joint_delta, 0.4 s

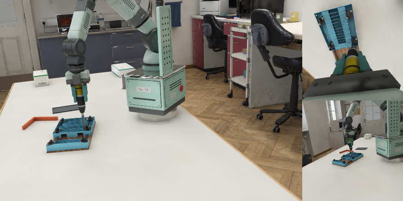R joints -44 36 26 118 -29 32 -32, 180 352 936, 0 1 -100, -85 -53 0, 34. Camera -783 1411 1347, 48 -83 -30, -87 -48 -6

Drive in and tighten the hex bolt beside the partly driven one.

R502500501500501500499467
